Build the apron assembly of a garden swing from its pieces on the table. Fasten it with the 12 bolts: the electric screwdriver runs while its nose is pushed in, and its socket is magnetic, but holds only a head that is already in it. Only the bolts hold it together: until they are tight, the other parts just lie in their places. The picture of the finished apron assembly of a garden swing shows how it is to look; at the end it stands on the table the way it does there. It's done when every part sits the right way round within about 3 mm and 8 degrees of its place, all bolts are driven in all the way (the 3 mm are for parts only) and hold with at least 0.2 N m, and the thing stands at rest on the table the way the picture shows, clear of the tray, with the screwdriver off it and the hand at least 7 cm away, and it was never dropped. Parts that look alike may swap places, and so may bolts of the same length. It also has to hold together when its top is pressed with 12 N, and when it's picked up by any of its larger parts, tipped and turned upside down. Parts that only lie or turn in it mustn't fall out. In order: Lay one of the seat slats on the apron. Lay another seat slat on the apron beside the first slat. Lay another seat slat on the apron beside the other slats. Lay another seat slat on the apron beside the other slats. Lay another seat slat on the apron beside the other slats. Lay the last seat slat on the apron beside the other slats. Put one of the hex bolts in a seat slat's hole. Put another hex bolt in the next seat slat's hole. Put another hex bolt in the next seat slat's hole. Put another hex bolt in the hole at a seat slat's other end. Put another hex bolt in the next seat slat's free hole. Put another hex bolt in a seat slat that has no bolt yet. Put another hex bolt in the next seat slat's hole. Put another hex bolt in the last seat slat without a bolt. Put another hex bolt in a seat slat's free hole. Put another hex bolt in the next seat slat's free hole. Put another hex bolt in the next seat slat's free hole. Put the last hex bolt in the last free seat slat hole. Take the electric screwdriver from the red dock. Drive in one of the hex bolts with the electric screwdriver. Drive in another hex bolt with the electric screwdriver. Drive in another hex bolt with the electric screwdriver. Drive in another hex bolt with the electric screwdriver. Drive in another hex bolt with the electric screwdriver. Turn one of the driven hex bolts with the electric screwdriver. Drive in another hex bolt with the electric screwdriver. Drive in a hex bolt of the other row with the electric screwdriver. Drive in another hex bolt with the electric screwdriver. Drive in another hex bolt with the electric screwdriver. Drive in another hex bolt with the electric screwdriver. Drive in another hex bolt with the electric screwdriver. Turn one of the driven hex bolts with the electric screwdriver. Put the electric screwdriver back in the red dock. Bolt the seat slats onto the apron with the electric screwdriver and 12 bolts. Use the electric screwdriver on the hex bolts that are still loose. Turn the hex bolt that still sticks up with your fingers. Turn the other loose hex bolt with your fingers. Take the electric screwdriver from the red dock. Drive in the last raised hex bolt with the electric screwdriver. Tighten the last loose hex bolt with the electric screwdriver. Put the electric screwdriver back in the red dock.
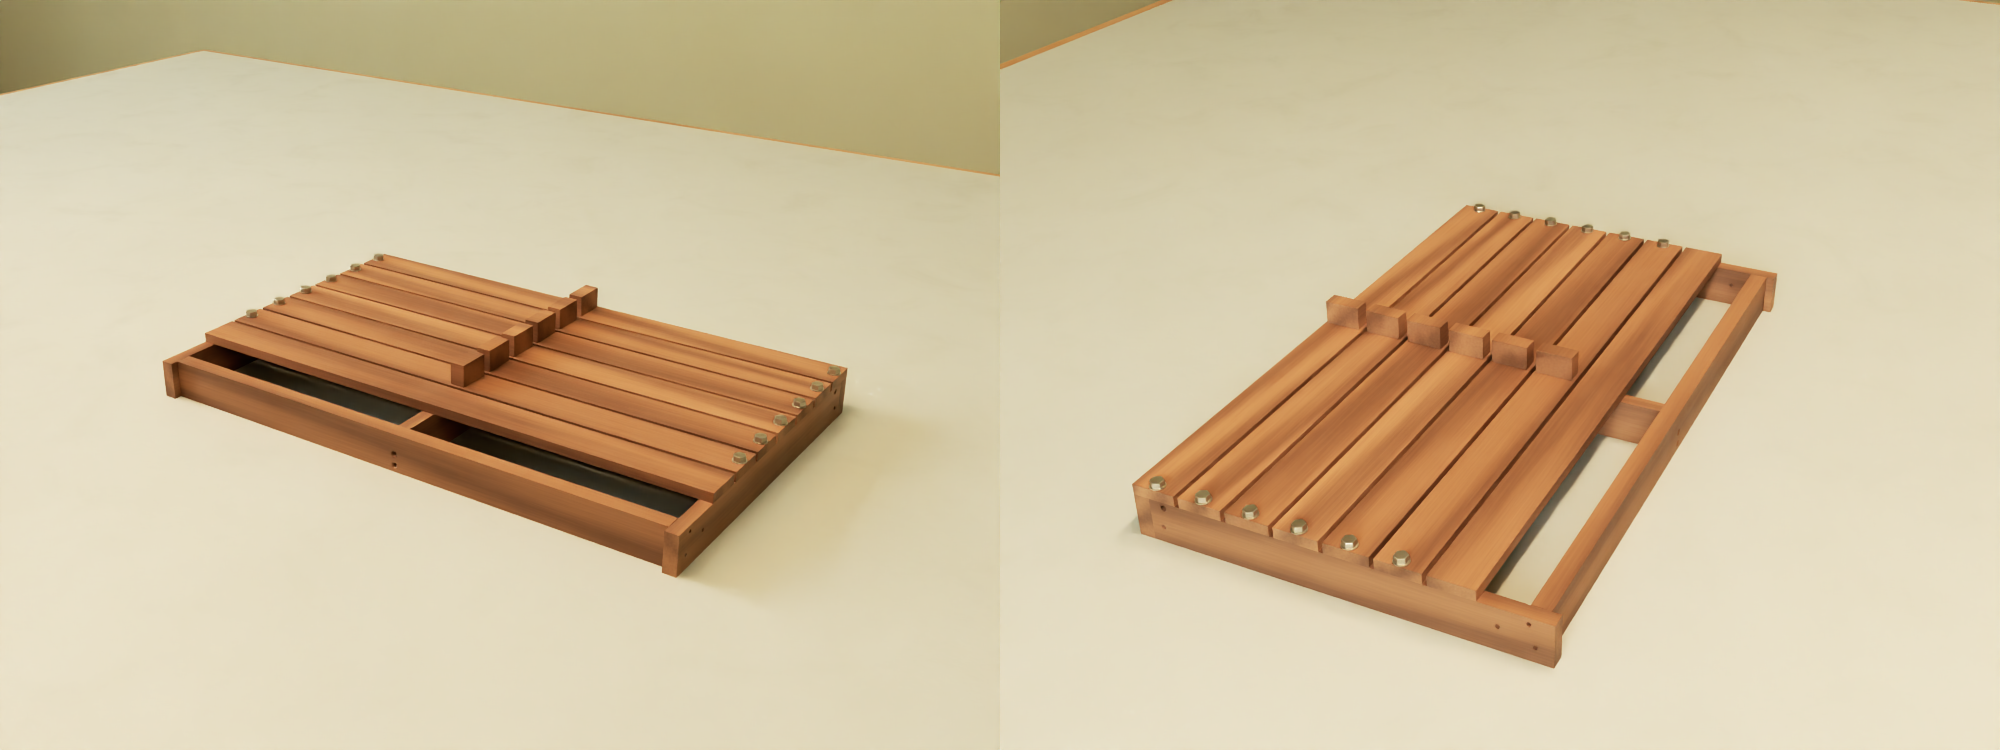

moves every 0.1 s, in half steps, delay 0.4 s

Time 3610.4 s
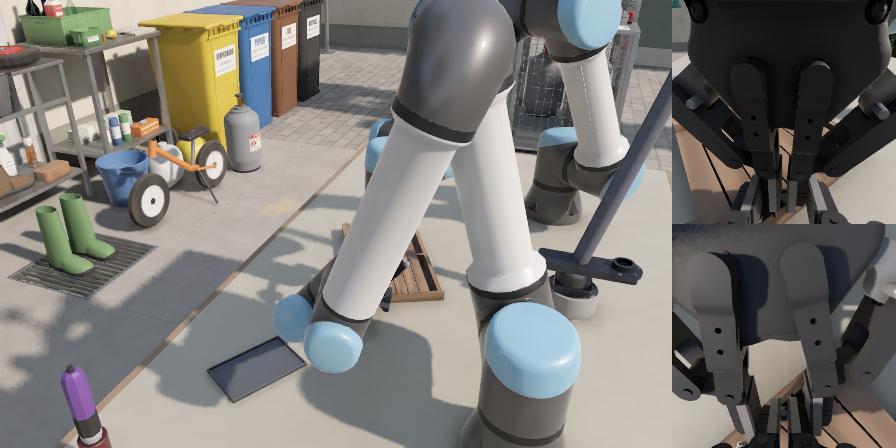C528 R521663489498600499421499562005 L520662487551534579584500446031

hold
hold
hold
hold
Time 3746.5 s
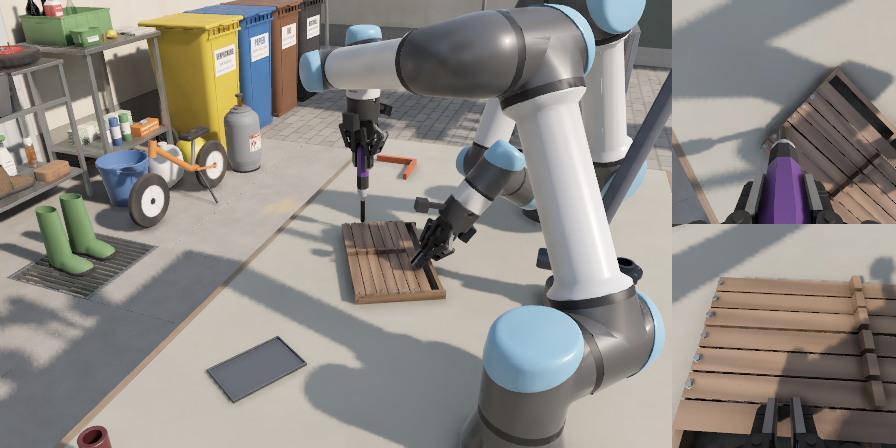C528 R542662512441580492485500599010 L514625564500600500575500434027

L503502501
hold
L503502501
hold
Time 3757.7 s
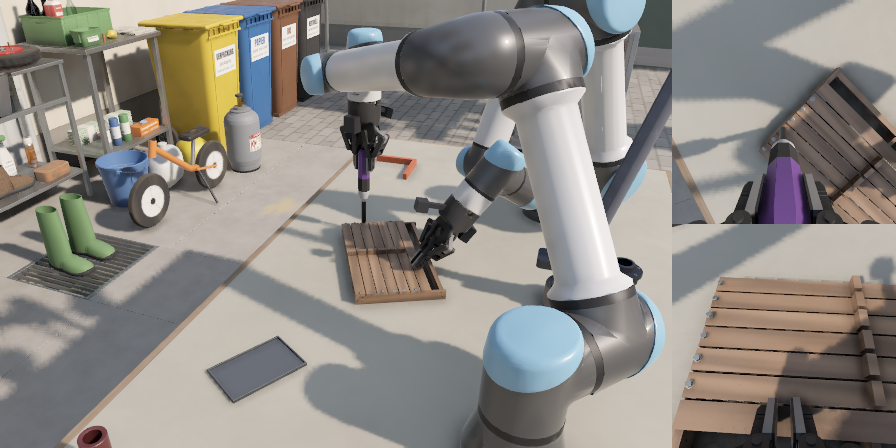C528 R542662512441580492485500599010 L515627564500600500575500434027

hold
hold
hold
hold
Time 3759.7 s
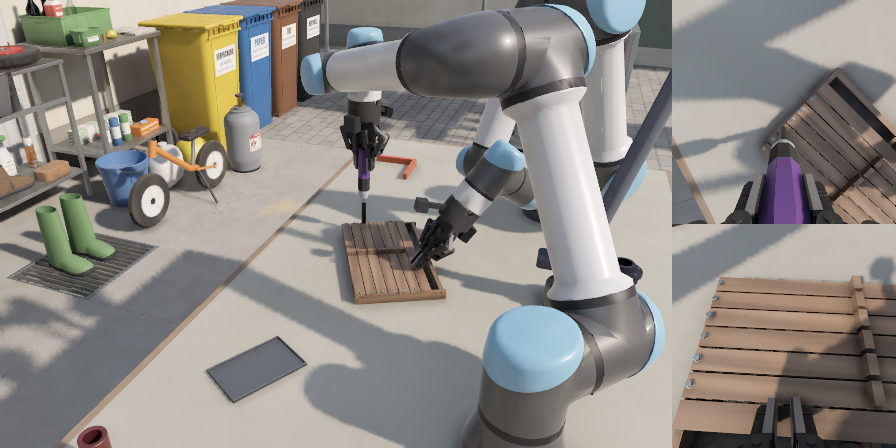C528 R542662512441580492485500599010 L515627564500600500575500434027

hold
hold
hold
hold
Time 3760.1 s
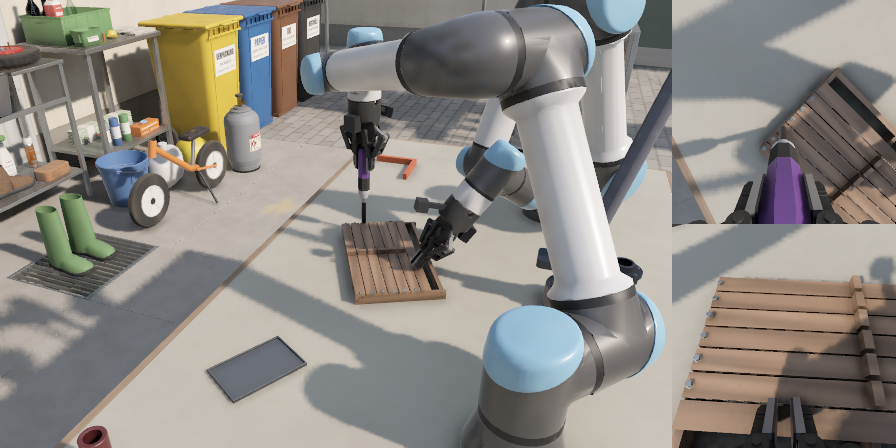C528 R542662512441580492485500599010 L515627564500600500575500434027

hold
hold
hold
hold
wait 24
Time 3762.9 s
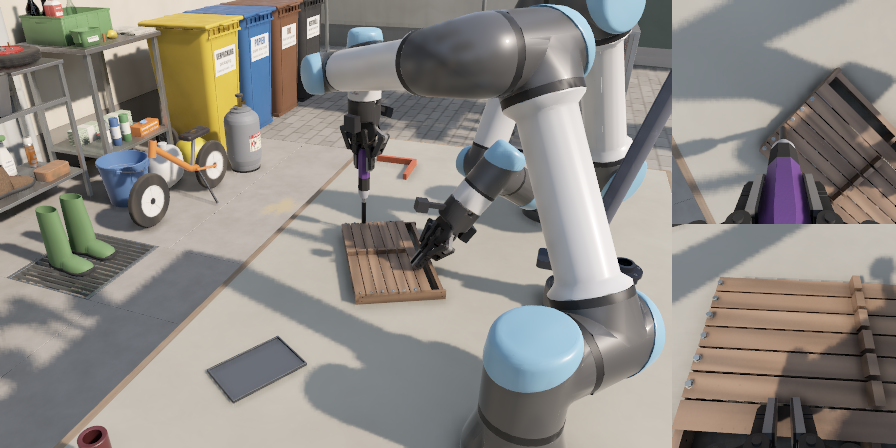C528 R542662512441580492485500599010 L515627564500600500575500434027

hold
hold
hold
hold
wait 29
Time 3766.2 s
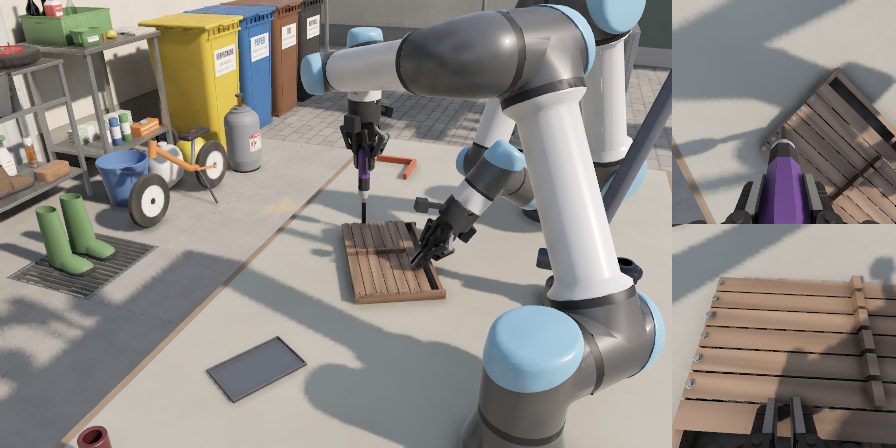C528 R542662512441580492485500599010 L515627564500600500575500434027

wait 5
L500506500
L500510500
L500512500
L500510500
L500512500
hold
L500512500
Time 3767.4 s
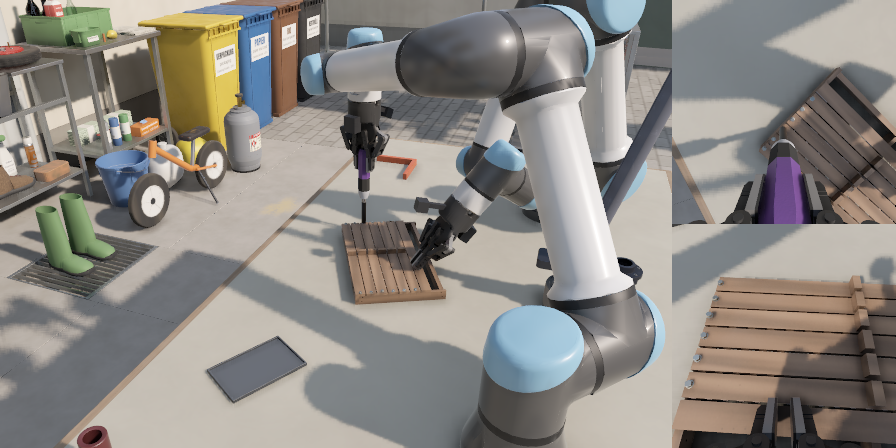C528 R542662512441580492485500599010 L515627564500600500575500434027

hold
L499514498
hold
hold
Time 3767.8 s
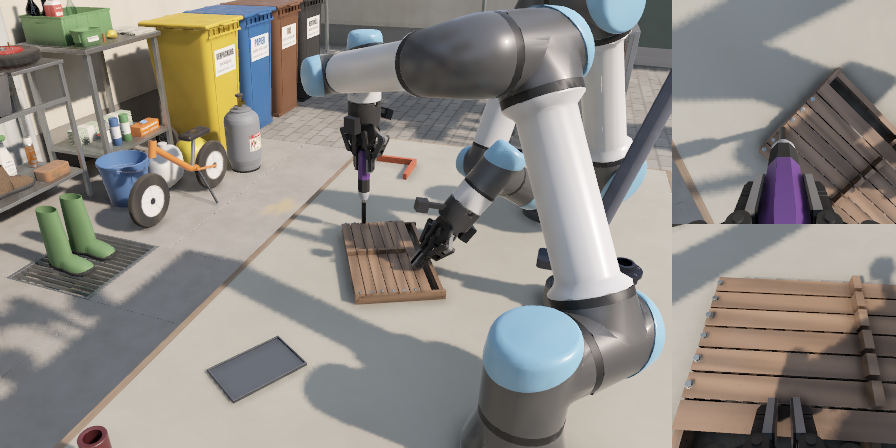C528 R542662512441580492485500599010 L515628564500600500575500434027

hold
hold
hold
hold
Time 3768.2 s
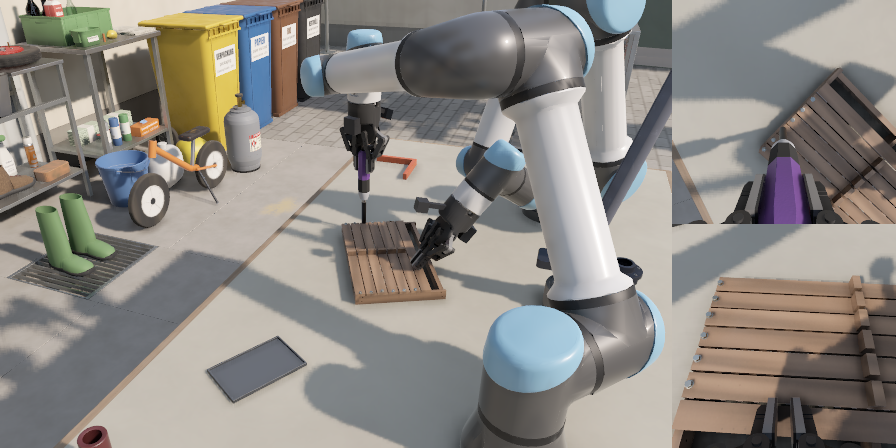C528 R542662512441580492485500599010 L515628564501600500575500434027

hold
hold
hold
hold
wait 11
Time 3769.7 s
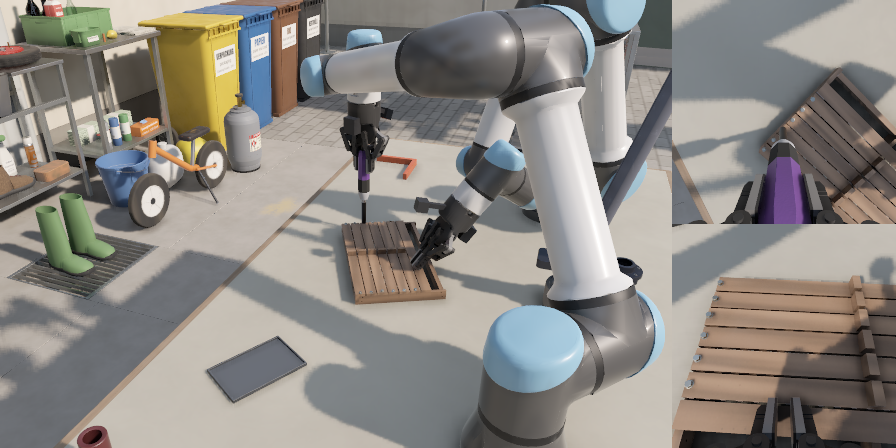C528 R542662512441580492485500599010 L515628564501600500575500434027

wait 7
L502512499
L502502499
L500490500
L500482500
L500476500
L500468500
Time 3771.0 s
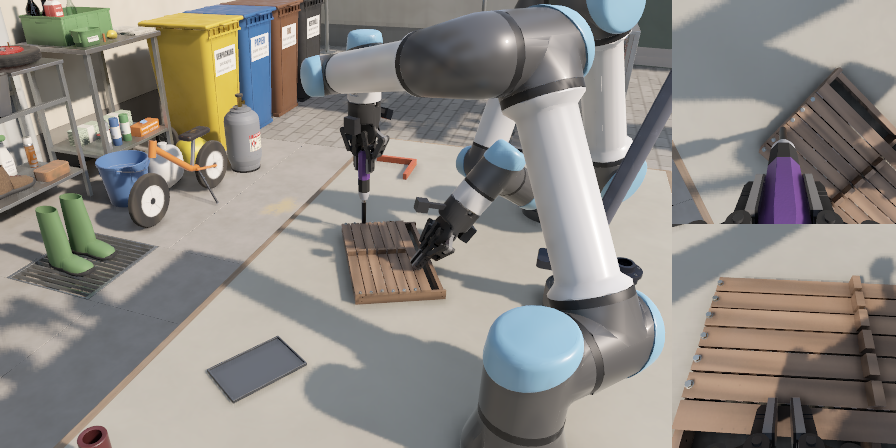C528 R542662512441580492485500599010 L515627564500600500575500434027

L499474498
L498482496
L496488497
L495494496
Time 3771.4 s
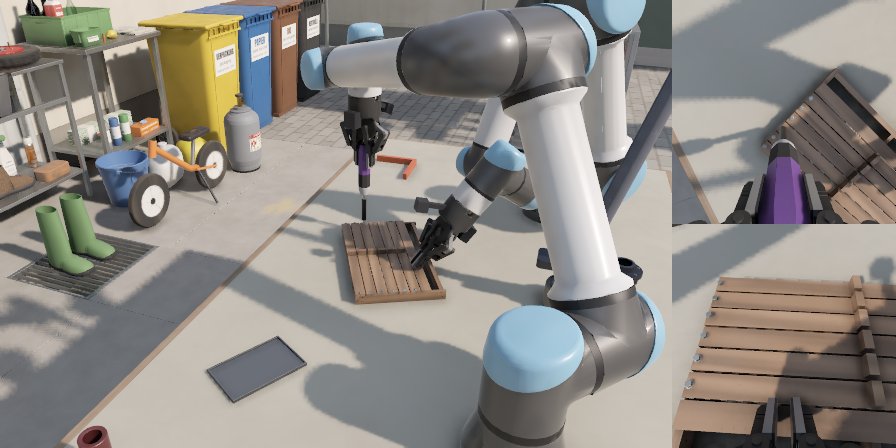C528 R542662512441580492485500599010 L515623564500600500575500434027

L494498494
hold
hold
hold
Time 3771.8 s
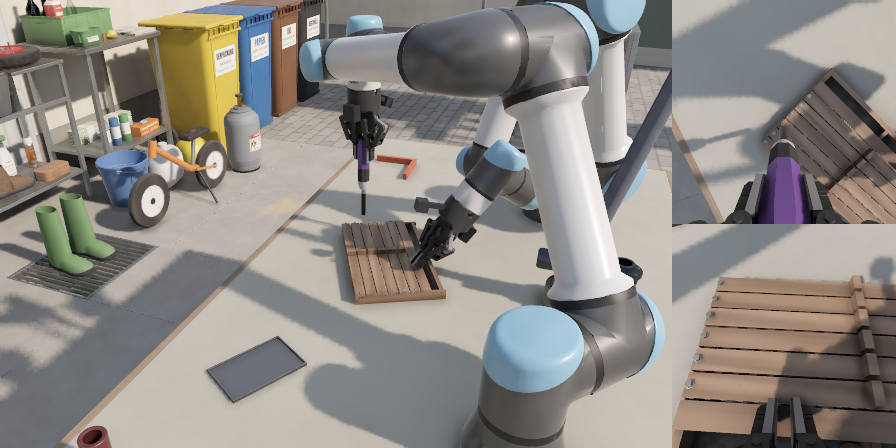C528 R542662512441580492485500599010 L514620563500600500575500434027

hold
hold
hold
hold
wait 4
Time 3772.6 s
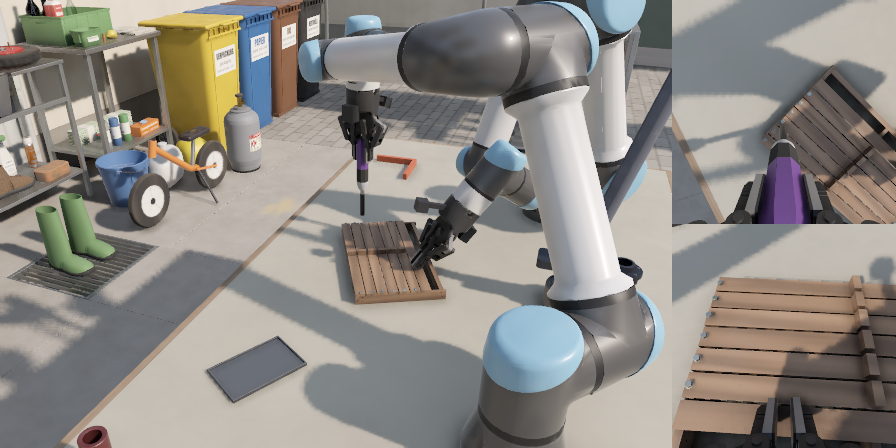C528 R542662512441580492485500599010 L514620563500600500575500434027

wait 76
L500492500
L498472496
L499454482
L504452452
L507462425
L509474408
L510486401497500499500
L510496401
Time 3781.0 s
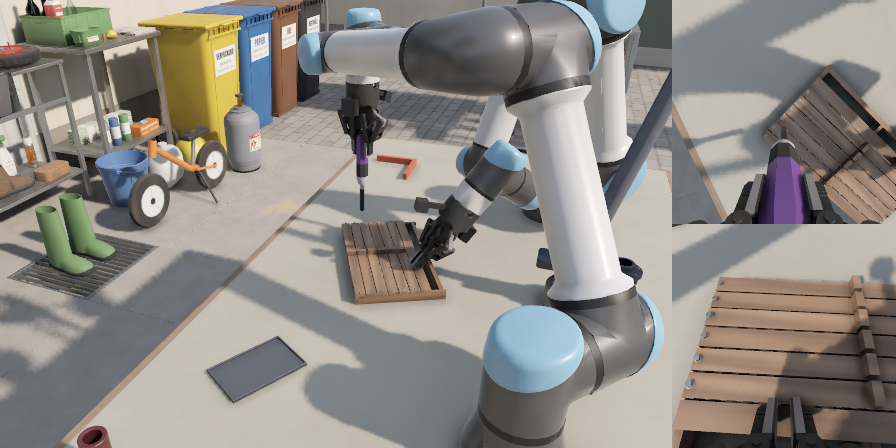C528 R542662512441580492485500599010 L514614560500600501575500434027

L509502399
L508504398
L507502400
L509502399
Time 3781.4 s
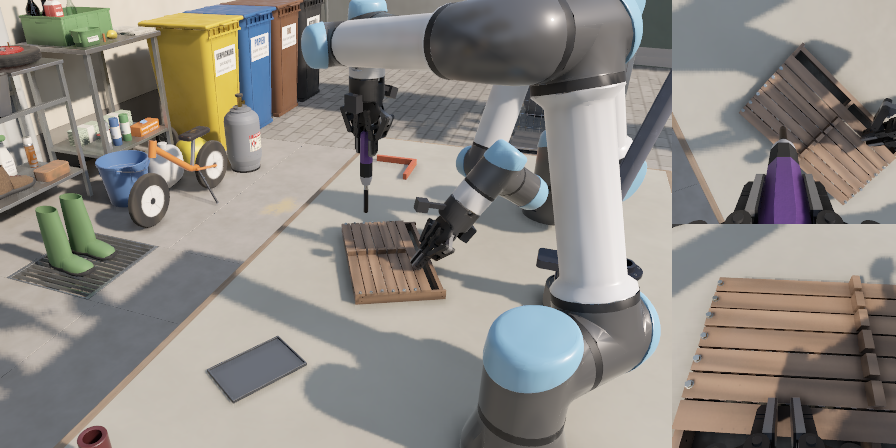C528 R542662512441580492485500599010 L516610540500600500575500434027

L510504398
L511508400496500500500
L512512405
L507522414
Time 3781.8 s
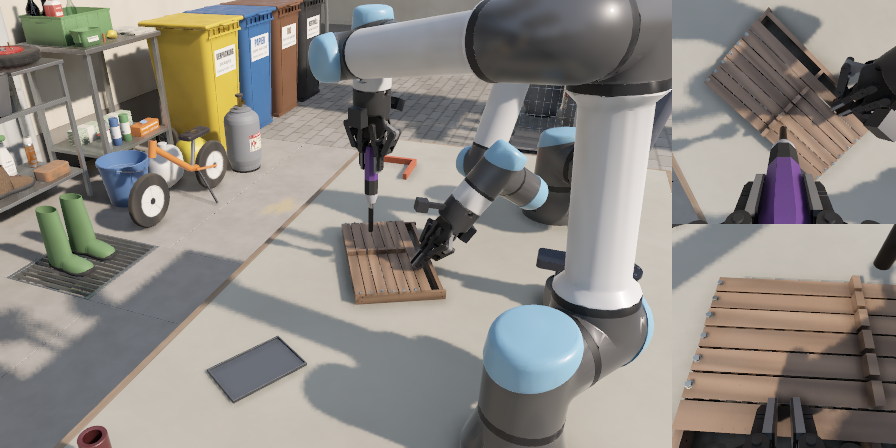C528 R542662512441580492485500599010 L517611518501600500575500434027

L504530427
L502536453
L502532478
L501518493
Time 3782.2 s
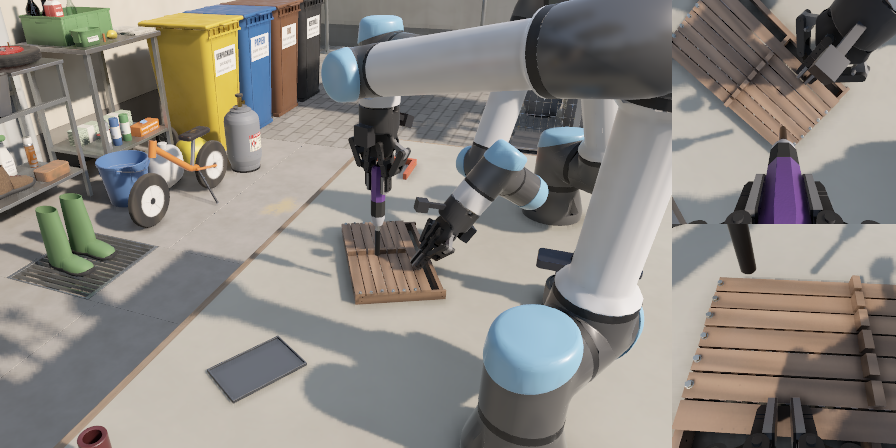C528 R542662512441580492485500599010 L520613497501600499575499434027

hold
hold
hold
hold
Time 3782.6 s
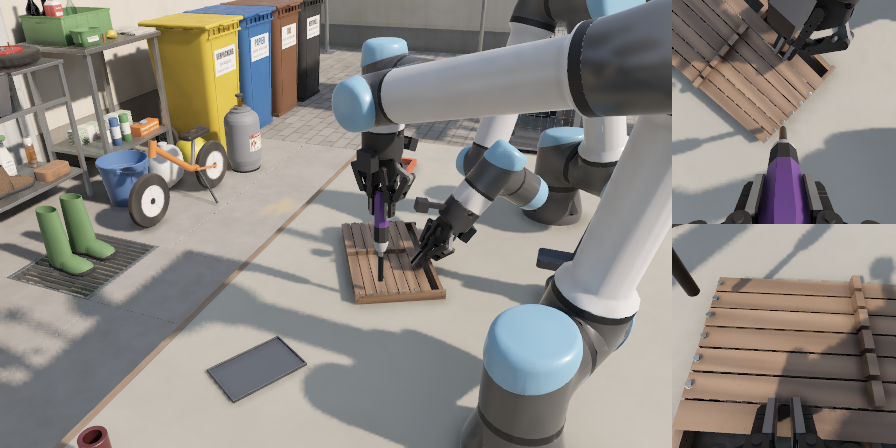C528 R542662512441580492485500599010 L520620488501600498575498434027

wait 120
L501502502
L503510505
L506514506
L506514506
